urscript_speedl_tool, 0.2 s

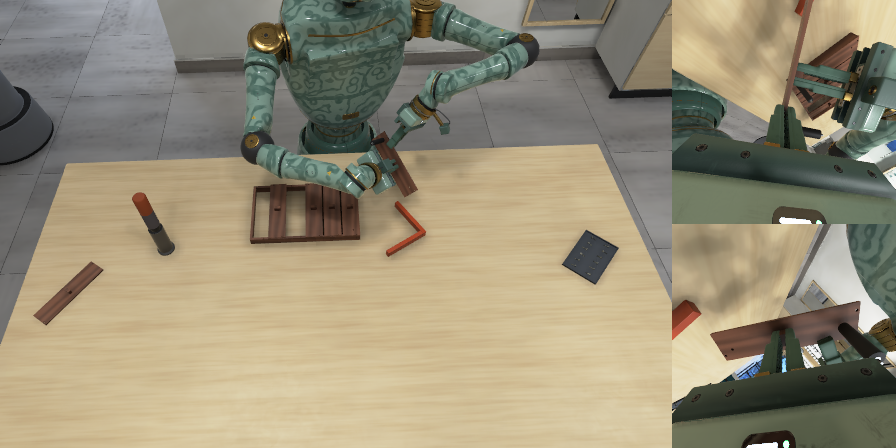R 147 1077 963, 54 49 68, -49 -48 73, 7. L 148 1038 1013, -54 82 -17, -53 -49 -69, 3. Base. Camera 1190, -1 82 58, 100 1 0

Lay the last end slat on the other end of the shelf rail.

speedl(in_tool([0.000, 0.000, 0.000, 0.00, 0.00, 0.00]), a=5) # right
rq_move(255) # right
speedl(in_tool([-0.002, -0.003, 0.003, 0.00, 0.00, 0.00]), a=5) # left
rq_move(194) # left
set_base([0.000, 0.000, 0.00])
